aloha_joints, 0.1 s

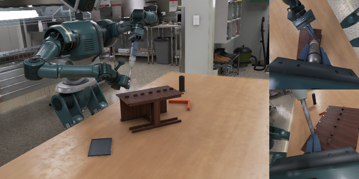R joints 59 64 -73 109 -56 51 -67, 415 -139 201, 1 82 -57, 100 -1 0, 1. L joints 105 19 -87 97 -71 74 -55, 416 -60 356, 0 -39 -92, -72 64 -27, 34. Torso joints 416. Base. Camera 1140 -1267 595, -49 82 -29, 86 50 -5
[1.829, 0.332, -1.510, 1.691, -1.231, 1.286, -0.966, 0.31, 1.036, 1.123, -1.277, 1.898, -0.985, 0.892, -1.170, 0.01, 0.416, 0.000, 0.000, 0.000]

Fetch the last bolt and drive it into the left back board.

[1.828, 0.335, -1.507, 1.692, -1.227, 1.284, -0.968, 0.00, 1.036, 1.123, -1.277, 1.898, -0.986, 0.891, -1.169, 0.00, 0.416, 0.000, 0.000, 0.000]
